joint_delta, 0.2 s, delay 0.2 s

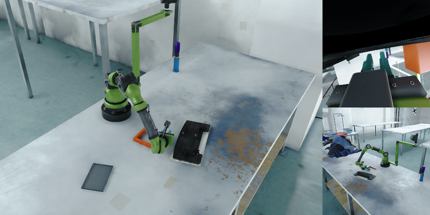R joints 35 59 15 89 -4 107 -4, 350 -5 33, -36 86 -37, -93 -38 1, 20. Camera 996 -1009 1005, -47 68 -56, 81 58 3

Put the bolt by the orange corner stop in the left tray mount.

R498506499497504493498500
